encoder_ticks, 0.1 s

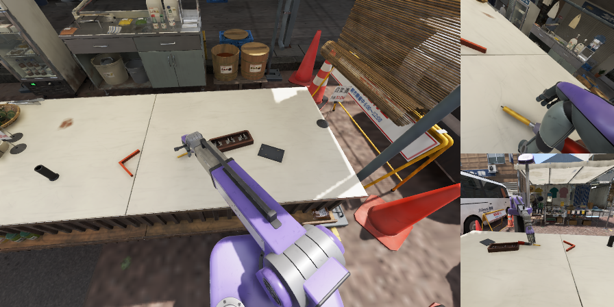R joints -28 75 139 0 -34 11, 680 360 828, 1 13 -99, 94 33 5, 79, tips 15 0 122, 21 94 122, 4 95 123, -12 95 120, -28 95 102. Torso joints 683. Base. Head -5 54. Camera 29 166 1653, 58 -5 -81, -9 -100 0
1728,2898,139,2045,1664,2169,79,15,0,122,21,94,122,4,95,123,-12,95,120,-28,95,102,683,0,0,2048,1991,2662

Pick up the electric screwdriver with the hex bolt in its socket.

1782,2880,129,2298,1711,1933,62,15,11,122,21,87,123,4,84,123,-12,85,120,-28,90,104,683,0,0,2048,1990,2662
